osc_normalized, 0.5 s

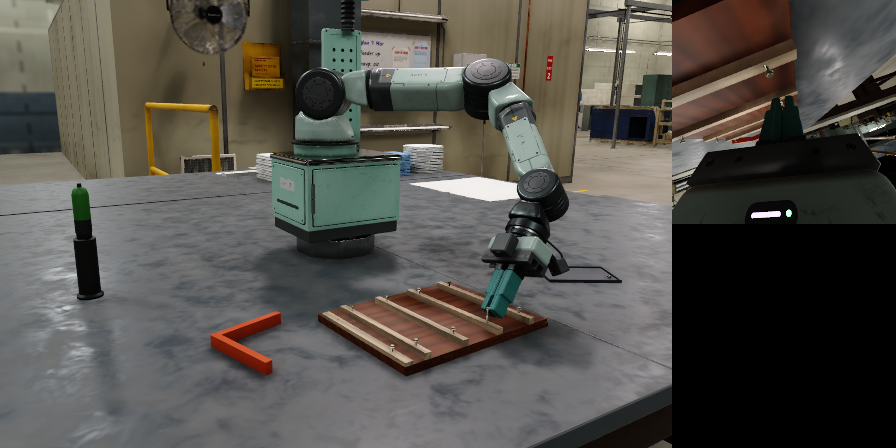R 572 -34 46, 20 -66 -72, 97 7 21, 6. Camera 1164 -663 371, -85 48 -22, 50 87 0

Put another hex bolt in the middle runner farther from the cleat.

[0.001, 0.001, -0.020, 0.000, 0.000, 0.000, 1.00]
